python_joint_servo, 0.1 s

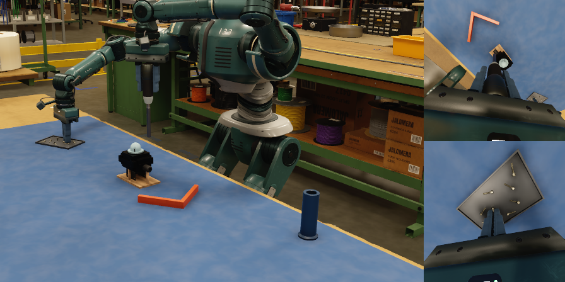R joints 65 62 -83 85 -101 74 24, 470 -396 775, 0 0 -100, -1 -100 0, 2. L joints 124 31 -112 97 -62 84 99, 452 128 1056, 0 1 -100, 64 -77 -1, 34. Torso joints 363. Base. Camera 1268 1432 1377, -60 -74 -30, -78 62 2
right.servo_j([1.131, 1.079, -1.448, 1.477, -1.757, 1.284, 0.420])
right.gripper.move(0.002)
left.servo_j([2.166, 0.542, -1.957, 1.695, -1.083, 1.472, 1.724])
left.gripper.move(0.034)
torso.move(0.363)
base.move(0.000, 0.000, 0.000)

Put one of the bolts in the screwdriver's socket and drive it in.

right.servo_j([1.141, 1.087, -1.442, 1.487, -1.744, 1.298, 0.401])
right.gripper.move(0.000)
left.servo_j([2.167, 0.542, -1.956, 1.696, -1.082, 1.473, 1.724])
left.gripper.move(0.000)
